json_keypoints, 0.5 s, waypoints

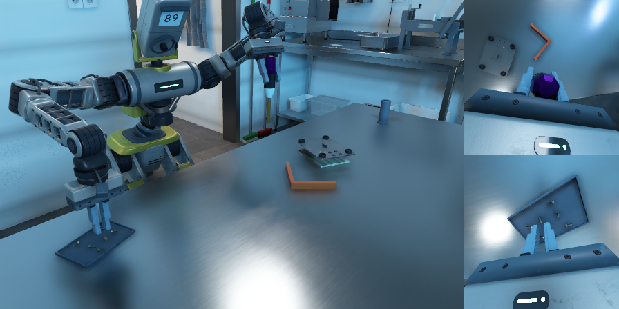R 492 -445 36, 0 0 -100, 5 -100 0, 12. L 459 148 283, 48 -12 -87, -25 -97 -1, 32. Base. Camera 1217 -691 521, -68 61 -40, 67 75 0
{"right": {"points": [492.2, -444.5, 155.6, 491.5, -428.6, 35.6, 493.1, -460.6, 35.6]}, "left": {"points": [401.5, 162.8, 387.2, 452.6, 123.1, 282.8, 465.9, 173.7, 283.2]}, "base": [0.0, 0.0, 0.000]}

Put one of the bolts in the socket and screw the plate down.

{"right": {"points": [493.3, -443.4, 133.4, 492.5, -427.5, 13.4, 494.4, -459.5, 13.4]}, "left": {"points": [401.1, 162.8, 388.3, 453.5, 127.9, 283.9, 464.3, 168.9, 284.2]}}
